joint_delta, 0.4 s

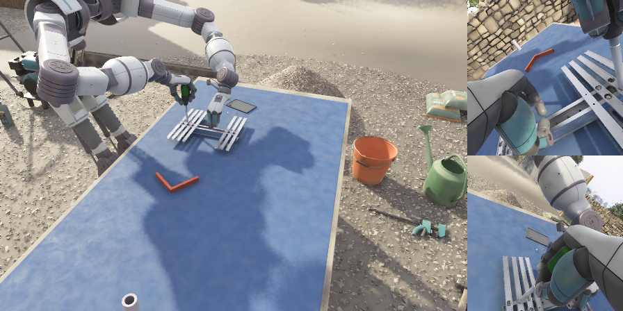R joints 101 53 -105 131 36 -36 45, 542 -18 162, 12 16 -98, 56 81 20, 21, tips 21 36 153, 34 76 155, 9 77 154. L joints 94 33 -99 86 115 -38 -57, 695 -33 45, 0 -13 -99, -1 99 -13, 0, tips 24 -44 133, 27 -72 136, 9 -54 93. Torso joints 488. Base. Camera 1231 -1426 968, -24 77 -59, 95 31 2

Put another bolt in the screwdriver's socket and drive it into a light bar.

R501498501499502499500485t503528491i497485495m499489495 Lt500500500i500500500m500500500 B500500500
